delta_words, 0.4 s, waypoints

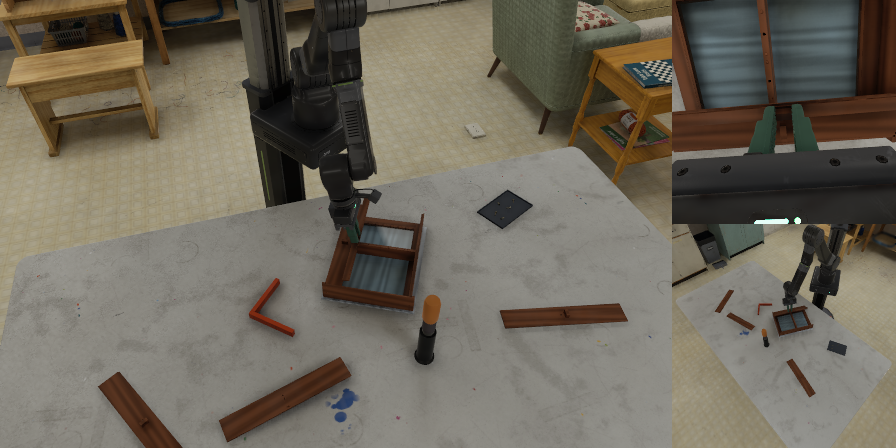R 17 1066 1006, 20 98 -4, -22 0 -98, 17. Base. Camera 1172, -2 71 70, 100 3 0

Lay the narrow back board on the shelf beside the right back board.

R left 1 down 6 away 1 tipaway 0 close 17 B500500500
